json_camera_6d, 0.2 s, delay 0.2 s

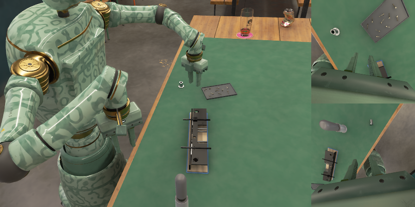R -86 117 825, 9 78 62, -89 34 -30, 34. L 176 -98 1320, 9 78 62, 71 39 -59, 31. Base. Camera 856, -9 -78 -62
{"right": {"position": [-0.086, 0.117, 0.825], "rotation": [0.443, 0.526, -0.726, -0.892, 0.338, -0.300], "gripper": 0.034}, "left": {"position": [0.176, -0.098, 1.320], "rotation": [0.702, -0.491, 0.516, 0.707, 0.387, -0.592], "gripper": 0.031}, "base": [0.000, 0.000, 0.000]}

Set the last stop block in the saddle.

{"right": {"position": [-0.086, 0.117, 0.825], "rotation": [0.443, 0.526, -0.726, -0.892, 0.337, -0.300], "gripper": 0.034}, "left": {"position": [0.177, -0.160, 1.394], "rotation": [0.306, -0.609, 0.731, 0.949, 0.129, -0.289], "gripper": 0.031}, "base": [0.000, 0.000, 0.000]}
